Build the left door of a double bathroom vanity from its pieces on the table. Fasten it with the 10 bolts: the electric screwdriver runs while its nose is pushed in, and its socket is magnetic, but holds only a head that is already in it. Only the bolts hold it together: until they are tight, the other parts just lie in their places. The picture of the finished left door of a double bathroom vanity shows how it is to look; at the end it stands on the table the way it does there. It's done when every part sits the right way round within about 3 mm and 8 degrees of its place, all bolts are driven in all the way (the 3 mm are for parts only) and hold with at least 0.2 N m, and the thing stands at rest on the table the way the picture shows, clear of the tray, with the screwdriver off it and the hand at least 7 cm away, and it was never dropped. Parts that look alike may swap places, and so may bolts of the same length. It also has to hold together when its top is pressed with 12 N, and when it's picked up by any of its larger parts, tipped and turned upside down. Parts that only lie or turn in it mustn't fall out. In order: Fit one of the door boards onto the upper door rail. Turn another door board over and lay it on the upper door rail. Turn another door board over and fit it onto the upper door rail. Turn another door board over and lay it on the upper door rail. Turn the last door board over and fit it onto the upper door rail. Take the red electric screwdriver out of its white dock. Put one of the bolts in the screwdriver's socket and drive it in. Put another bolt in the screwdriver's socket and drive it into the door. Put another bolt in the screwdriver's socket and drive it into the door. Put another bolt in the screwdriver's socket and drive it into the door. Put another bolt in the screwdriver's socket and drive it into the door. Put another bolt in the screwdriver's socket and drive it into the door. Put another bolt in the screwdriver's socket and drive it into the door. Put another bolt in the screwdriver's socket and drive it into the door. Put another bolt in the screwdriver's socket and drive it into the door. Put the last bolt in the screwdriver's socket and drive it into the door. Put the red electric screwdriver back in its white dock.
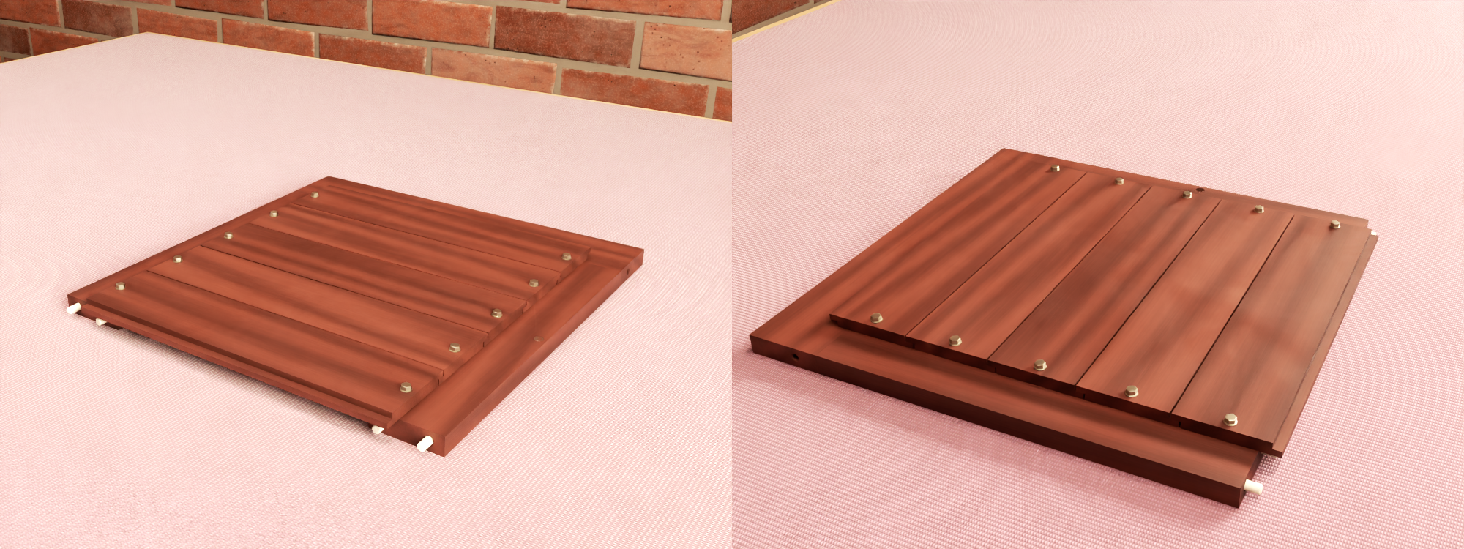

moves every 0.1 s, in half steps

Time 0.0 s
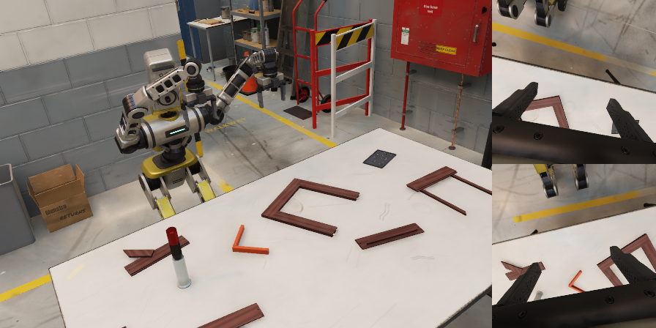C529 R440654626500600500585500552110e377633632 L513666687500600500585500552110e491638750

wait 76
R500498500 L500498500
R500490500e500490500 L500490500
R500474500e500474500 L500474500e500474500
R500460500e499458499 L500460500e500458500
R500450500e499448499 L500450500e501448501
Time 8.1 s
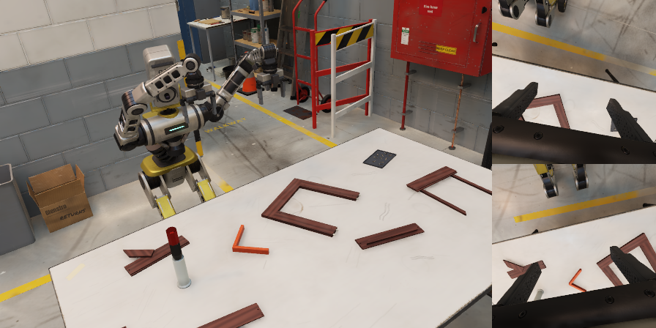C529 R440648626500600500585500552110e377628632 L513661687500600500585500552110e491633750

R500442500e499440499 L500442500e501442501
R500440500e498434496 L500440500e503436503
R501442501e498432490 L500442500e506434506
R503446500e497434486 L500448500e510438507
R503456500e497440483 L500456500e511446508
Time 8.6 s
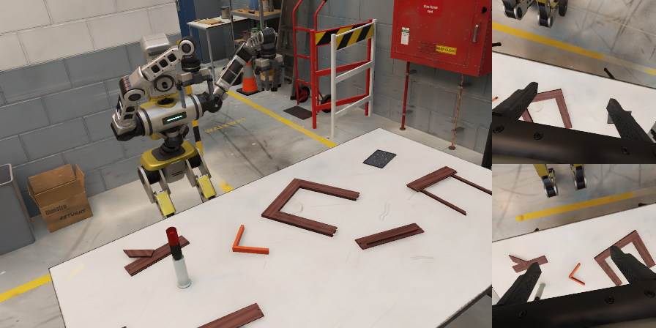C529 R440633626501600500585499552110e377614634 L513645687500600499585500552110e490618749

R501468499e494452480 L500470500e513458510
Re495468482 L501488499e511474508
L501498499
hold
R500498500
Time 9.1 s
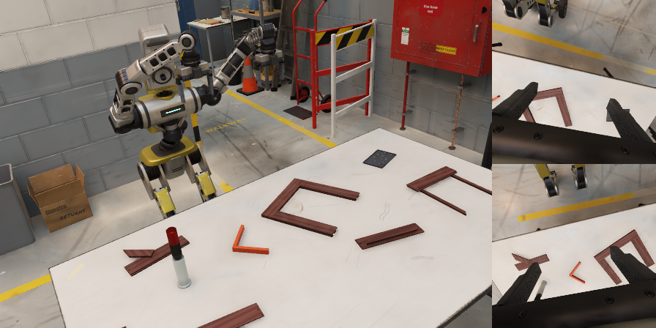C529 R440629626500600500585500552110e376607632 L514641687500600500585500552110e491613751

hold
hold
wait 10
L499502501
L499504501503502500500
L499508504504504498500
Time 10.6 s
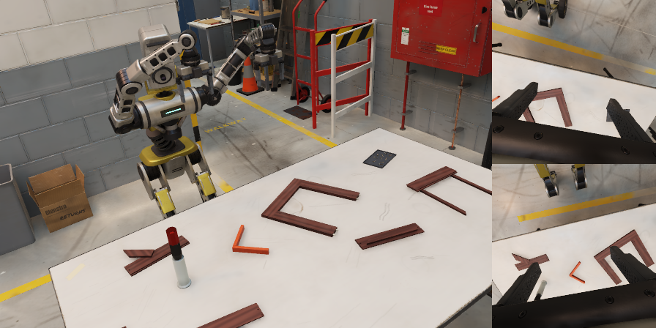C529 R440629626500600500585500552110e377607632 L513641687500600500585500552110e491613750

L497514506507506498500
L496518507508508497500
L495522509510510496500e510510501
L495526511513512495500
L499528513513514493500
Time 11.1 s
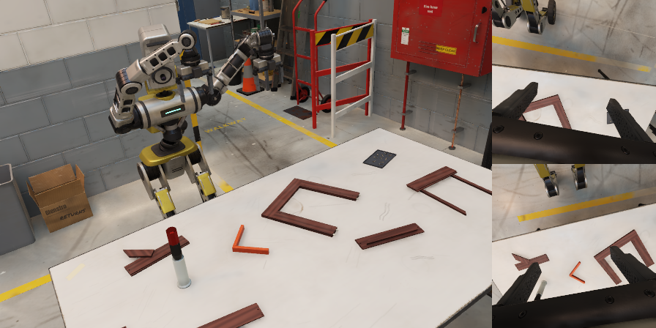C529 R440628626500600500585500552110e377607632 L512647689504600509589492544110e493615751

L502528513513516490500e509514505
L507526510510518484500
L517520505504518476500
L527508498498518468500
L534494491494518463500
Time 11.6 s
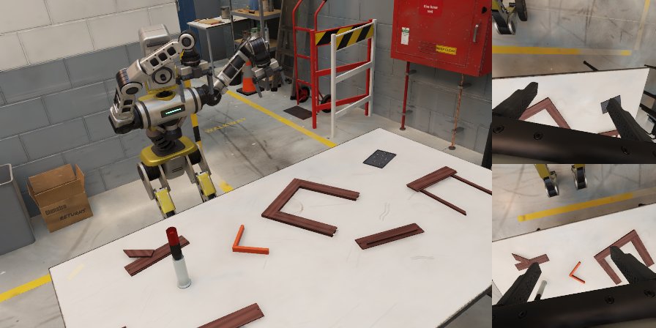C529 R440629626500600500585500552110e377607632 L516653691525596513592472528110e494618754

L541480484486518459500
L543468478482520455500
L545454474481520451500
L542438471479522447500
L535426470479524444500
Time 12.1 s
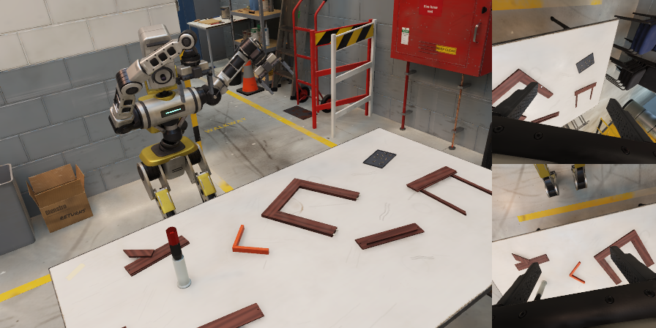C529 R440629626500600500585500552110e377607632 L527642685565576490576438520110e493620760

L525414468479526441500
L515400464475528437500e492514528
L503388459468530438500
L491382455456532444500e502528527
L481386454444536455500e505534524
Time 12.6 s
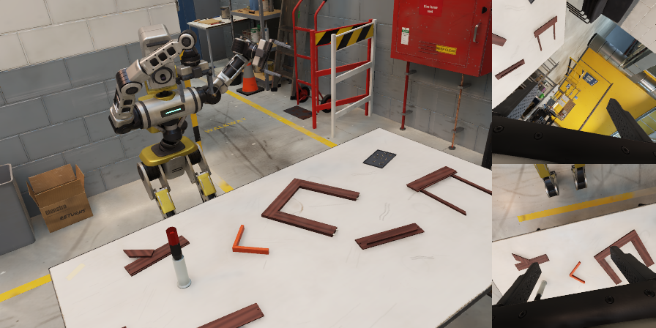C529 R440629626500600500585500552110e377607632 L530614674586523454538412528110e492625767

L474398455438540469500e510538521
L471410461439544480500e514540514
L470420468443546487500e517544511
L470432479453546485500e519550509
L477450492466542478500e517556511
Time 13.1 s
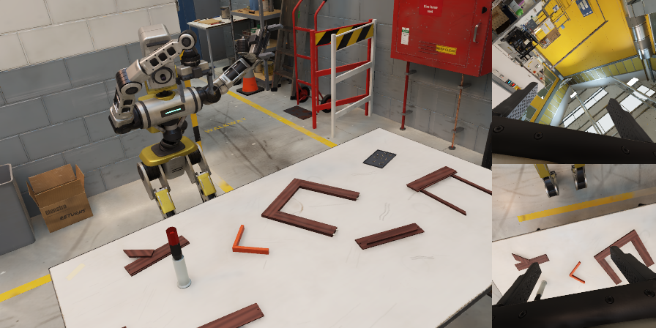C529 R440629626500600500585500552110e377607632 L522590665560474425539427557110e496636771

L490476499478534471500e517560508
L498498496491524466500e517558502
L495514487499518463500e517552497
L485526478503518462500
L472534471506520462500
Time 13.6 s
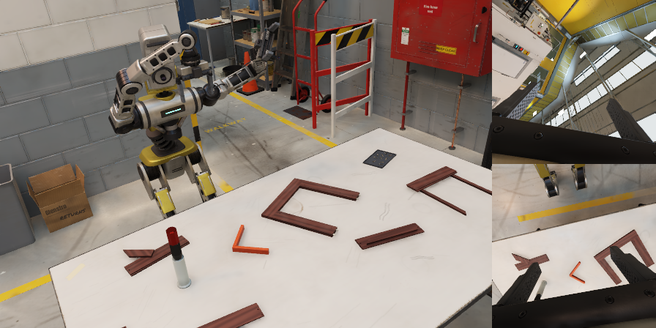C529 R440628626500600500585500552110e377608632 L519590662528453416528421554110e500651771

L461542463508522460500
L451550456510524460500
L441558449513526457500
L431566448515528456500
L424576449516528454500e519520466
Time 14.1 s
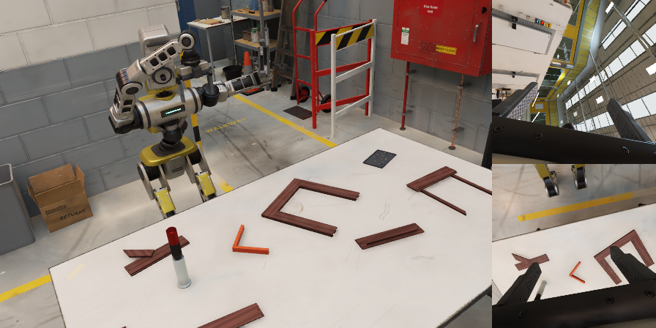C529 R440628626500600500585500552110e377607632 L504605650489458410505409541110e506661764

L418582452519530451500e518510464
Re501504501 L414588454522532451500e519506460
L416596458522532451500
L409610462526536441500e517492453
Re500498500 L417612471526534444500e515482459
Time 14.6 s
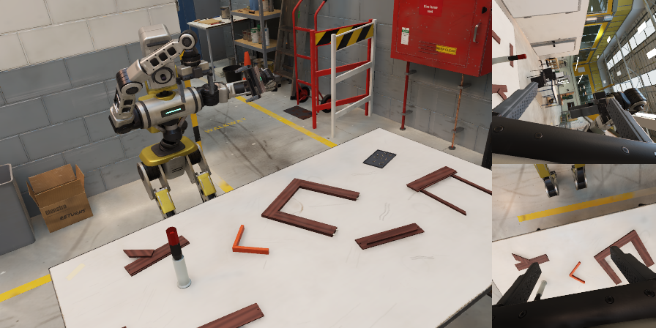C529 R440628626500600500585500552110e376607631 L481629639450490414471408528110e511662753

L432614485527532448500
L446614493527530448500e510484460
Re499498501 L459612499527528448500e508474466
L469610509527528448500
L486606514529526450500e504476467
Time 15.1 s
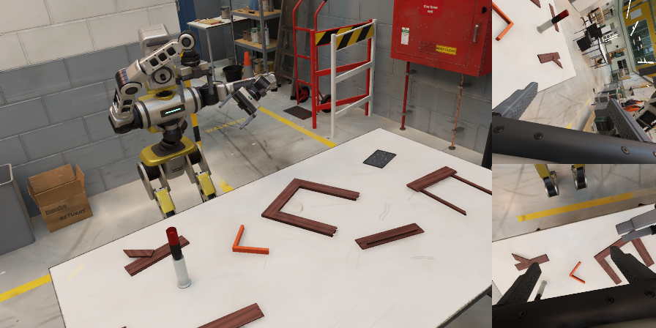C529 R440629626500600500585500552110e377608632 L467660638435538434436426521110e513658743

L500598520529522453500
L510588527529520453500e501468476
L522582529527520454500e500464477
L532572530526518456500
L538564533526514458500e495470482
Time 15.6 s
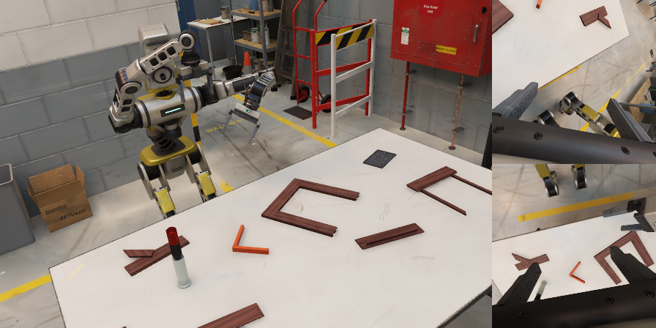C529 R440629626500600500585500552110e376607632 L472684645451578461413455520110e513650736

L543552533526512461500
L547540534526510464500e494470486
L549532533523508467500
L547524531522508468500e493472490
L543520530519506471500
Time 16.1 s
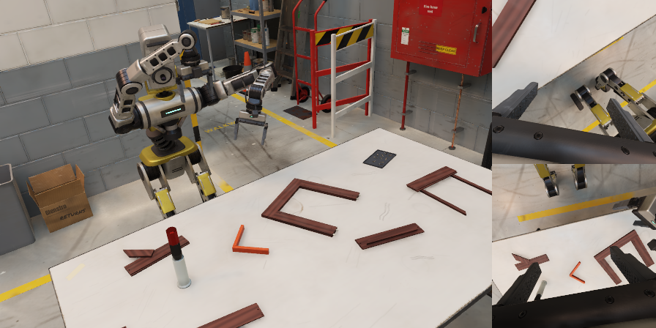C529 R440629626500600500585500552110e377608632 L484695654478596484404482522110e511642733

L540512527516504474500e494478494
L537508525515502478500
L532504519514502483500e494482494
L526504516511502486500
L520500514508502489500
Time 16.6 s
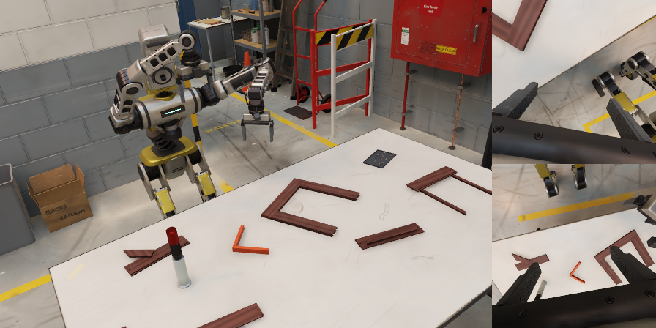C529 R440629626500600500585500552110e377608632 L494697660497600498403498523110e510638732

L513500510504500493500
L507500504503500497500
hold
hold
hold
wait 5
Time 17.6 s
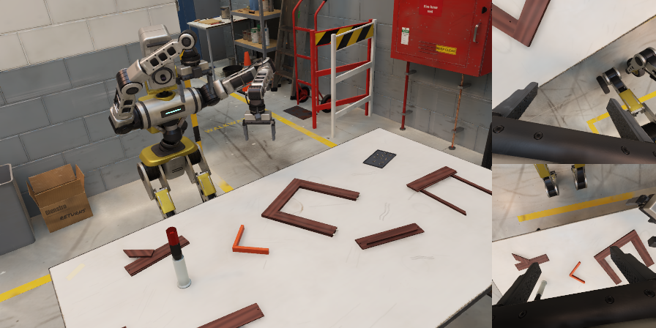C529 R440629626500600500585500552110e377608632 L496697661500600500403500523110e510638732

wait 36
R501500501 L501500501 B500500503
R504500504500498500500 L503500508500498500500 B501500511
R513500510500496500500 L507500518500494500500 B501500522
R523500516500492500500e520498517 L512502528500492500500e499504530 B502500532
R526500519500492500500 L512502534500492500500 B502500541
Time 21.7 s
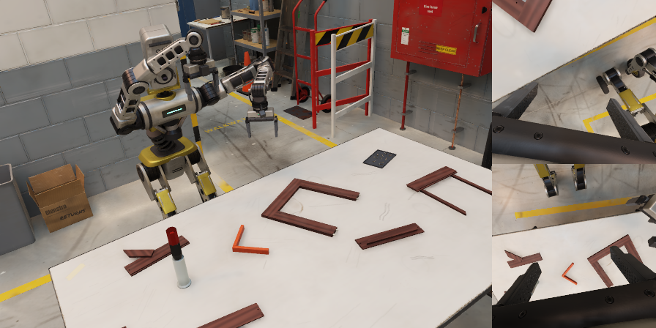C529 R448629631500600500580500560110e385608633 L500697671500600500401500514110e509638743

R523500519500492500500e522498526 L511500535500492500500 B503500550
R520502519500492500500 L509500534500492500500 B504500558
R517500519500492500500 L506498531500492500500 B504500564
R515500517500494500500e515500528 L503500528500494500500 B504500569
R513500515499494499500 L502500524500496500500 B504501574
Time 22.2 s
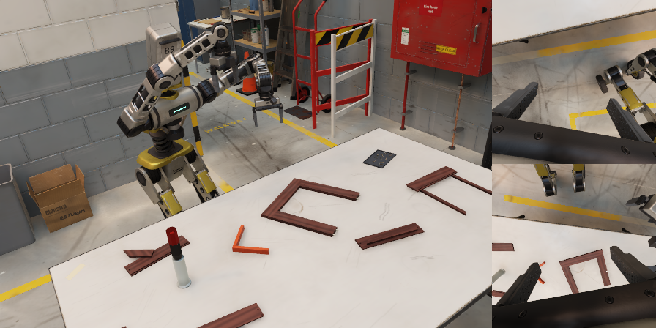C529 R470629651500600500559500581110e407608641 L508697705500600500401500484110e497643777

R510498515 L500500520500496500500 B505501577
R507500513500496500500e505500521 L499500516503496500500 B505500578
L497500509 B504500578
R499500501 B504500578
L500500500 B504500575
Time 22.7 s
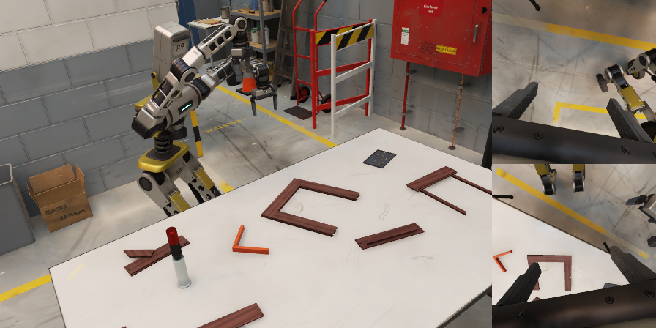C529 R486629679500600500530500596110e429608653 L505697743500600501412500453110e472645807

R500500497 L503500494 B505500571
R498498490500502500500 L504500490500502500500 B504501566
R500500486500504500500 L507500487500504500500 B504501560
R497500483500506500500e504500473 L508500483500506500500 B503500553
R497500477500506500500 L512500476500506500500 B502500544
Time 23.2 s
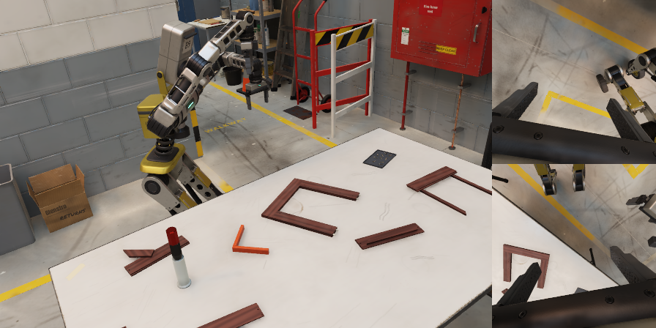C529 R492629701500600500508500600110e443608660 L497697767500600501424500435110e450643822

R499500472500506500500e505500466 L515498473500506500500 B502500535
R498500473500508500500 L516498471500508500500 B502500526
R499500472500508500500 L518500470500508500500 B501500516
R499500469500508500500e505500466 L519500468500508500500 B501500507
R498500473500508500500 L514500474500508500500 B506500508
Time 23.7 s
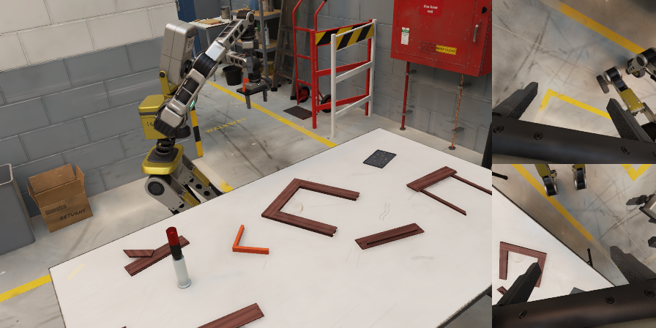C529 R493628702501600499507501600110e449607656 L497697768500600501425500434110e448639821

R501500490 B517500518
R503500514500496500500 L496502513499496499500 B528501532
R505502530500492500500 L485504530500492500500 B538502544
R501502534499490501500e495502537 L477502533500490500500 B547502554
R498502531499490501500 L475500529500490500500 B554503563
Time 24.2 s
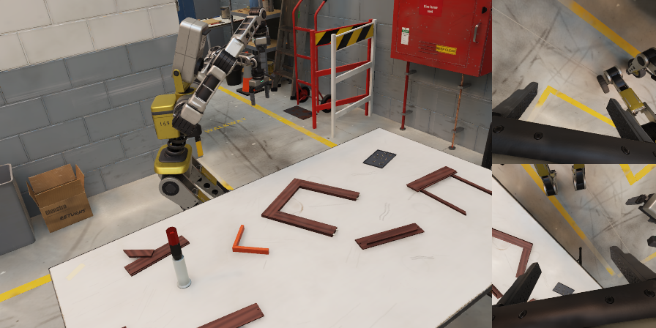C529 R509628717500600499490501600110e471608667 L502697783500600501436501423110e446640829

R498502528500492500500e489500531 L479500525499490501500 B560504569
R496502524500492500500 L481502520499492501500 B563504573
R496500516 L485502513 B564504575
R497500509e490500510 L489500506501498501500 B563504574
B561504571
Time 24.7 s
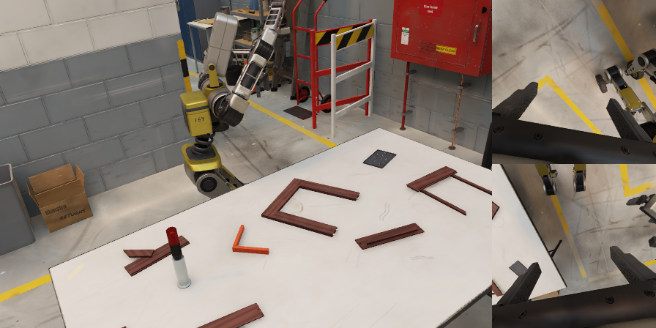C529 R534629755500600499458501591110e510608697 L505697815500600500466500406110e438644841

R501498499 L503500500 B557504566
R503498491500502500500 L510500496500502500500 B551503559
R507500487500504500500 L518498493500506500500 B542502550
R509500481503506500500e522500477 L524498490500508500500 B533502539
R514498474503508500500 L529500487500508500500 B523501527
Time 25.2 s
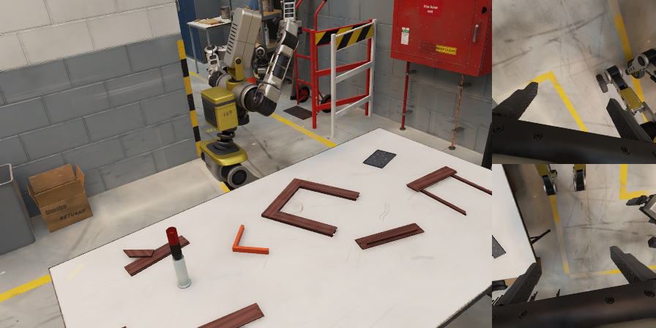C529 R549629782500600500442500582110e538607719 L510697835499600500483500401110e439642848

R519498471500510500500e529500472 L536500485501510499500 B512500514
R519498468500512500500 L541498484501510499500
R516498471500510500500 L535498484500510500500e540476496
R511500480500506500500 L524498490500508500500
R505500491500504500500 L513500495
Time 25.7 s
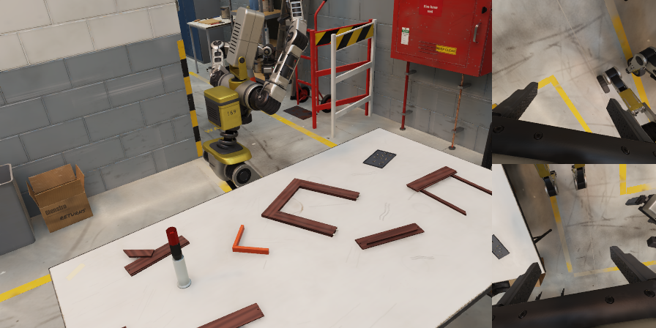C529 R554629778500600500448500585110e547607714 L519697834499600501476500403110e449637848

R501500499
Re506506503 L500500500
R501500499
L501500501
hold
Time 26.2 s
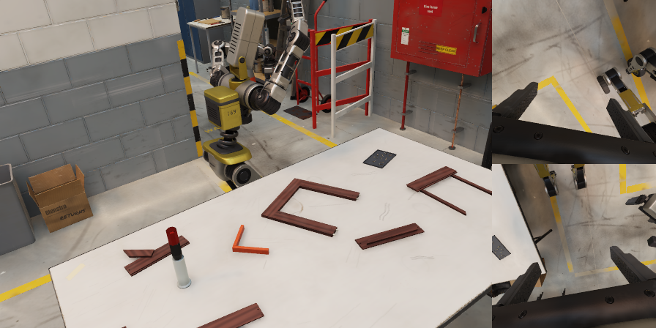C529 R555629778500600500448500586110e548607714 L520697834500600501476500403110e449637848

hold
hold
B502500498
R503500497500502500500 L506500497500502500500 B509500491
R508500489500504500500 L517500494500504500500 B520500480
R519502480500508500500 L529502489500506500500 B532499468
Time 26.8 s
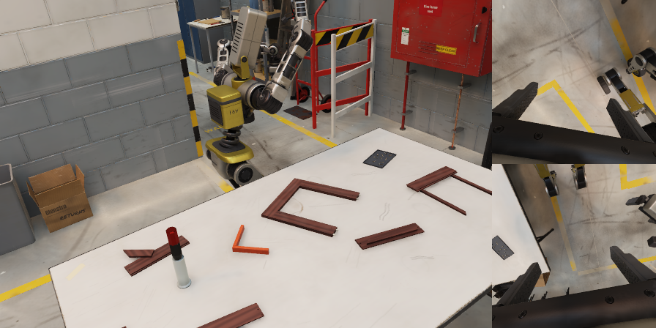C529 R562628775501600500454500589110e552607713 L531697834500600501470501404110e458636851

R522502474500510500500 L535502484500508500500 B543498458
R518502473500508500500 L535500481500510500500 B552498449
R512502476500508503500 L531500482499510501500 B558497442
R508500480500508503500 L525500485500508500500 B562496438
R507500481500506500500 L518500487 B563496436
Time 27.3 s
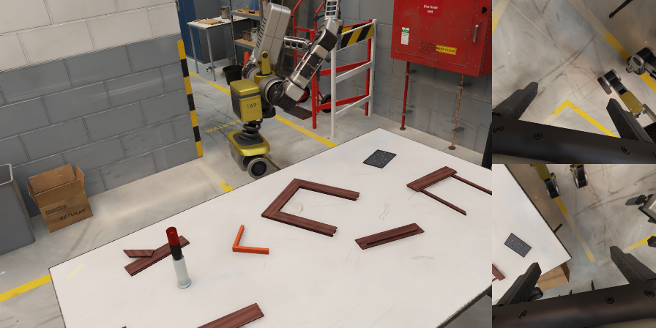C529 R601629760500600500481500598110e576607701 L587697825500600501444500417110e518634859

R503500489 L510500490500502500500 B563496437
L503500497 B561497439
R500500503 L497500503 B556497444
R497500509500498500500 L492500509500498500500 B548498451
R495498514500494500500 L486498514501496499500 B539498460
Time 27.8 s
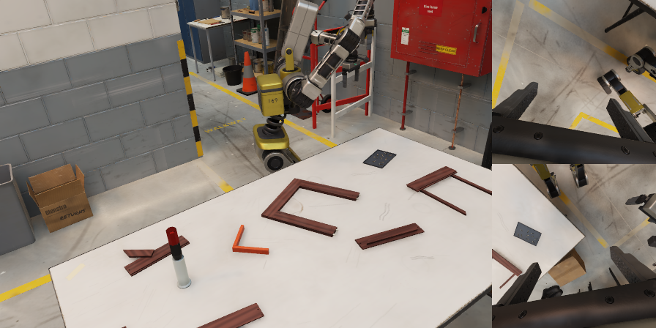C529 R634629745500600500502500600110e597607691 L634697811499600501428500430110e576634858

R496498521500492500500 L481498520501492499500 B529499470
R496500527500492500500 L478500526500492500500 B518500482
R496498533500492500500 L475500532500490500500
R495498534499490499500 L474498533499490499500
R495498526499492499500 L479498525499492499500
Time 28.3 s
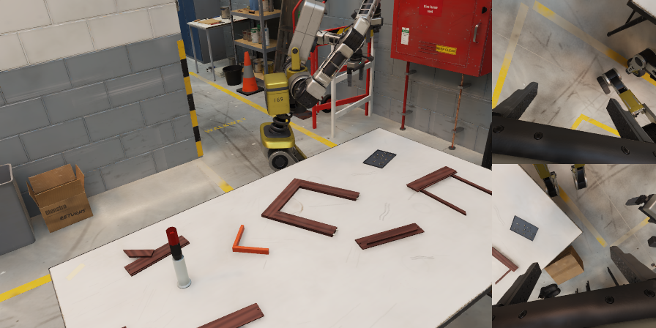C529 R639628749500600500498500600110e603607696 L637697815500600500431500428110e584637862

R500500511 L490500513
R503502503
hold
hold
R500500503500498500500 L499500501
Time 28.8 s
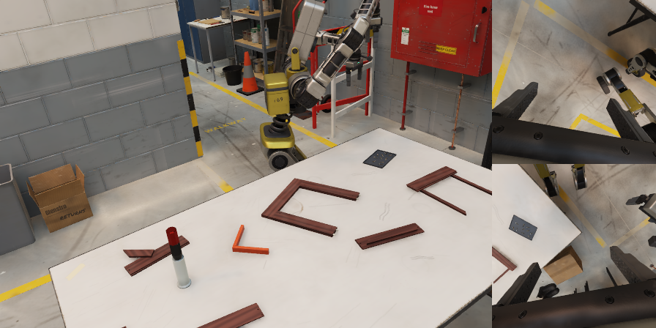C529 R639629750500600500497500600110e603608697 L637697816500600500432500427110e582638863

hold
R500500500
R500500500
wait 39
R501500499500500500466
R503506491500506500500
